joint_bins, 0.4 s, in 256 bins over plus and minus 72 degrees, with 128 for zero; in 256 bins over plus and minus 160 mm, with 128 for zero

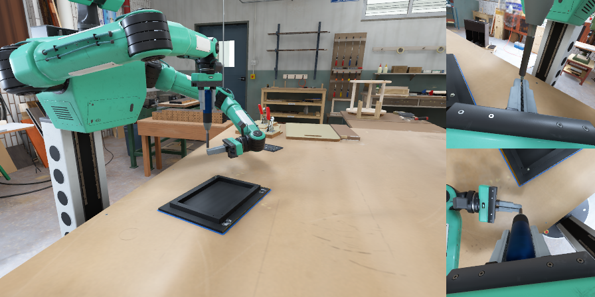R joints 102 -9 -88 92 -79 90 -54, 406 200 267, 0 0 -100, -42 -91 0, 34. L joints 58 54 -88 91 151 -90 68, 411 208 83, -70 -70 -14, -71 71 1, 2. Torso joints 593. Base. Camera 913 -687 391, -43 86 -28, 90 44 0

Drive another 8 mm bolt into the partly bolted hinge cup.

127 128 127 128 127 127 129 0 128 128 128 128 128 128 128 0 128 128 128 128
